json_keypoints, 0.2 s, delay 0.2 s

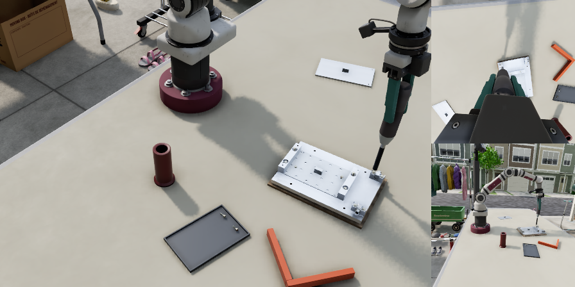R 529 14 211, 13 -3 -99, -17 -98 0, 33. Camera 716 -785 821, -45 57 -69, 77 63 1
{"arm": {"points": [512.9, 16.9, 330.2, 533.8, 40.0, 211.3, 524.5, -12.5, 211.4]}}

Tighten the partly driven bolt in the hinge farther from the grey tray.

{"arm": {"points": [513.5, 17.3, 327.5, 531.7, 24.2, 208.7, 528.2, 4.5, 208.7]}}
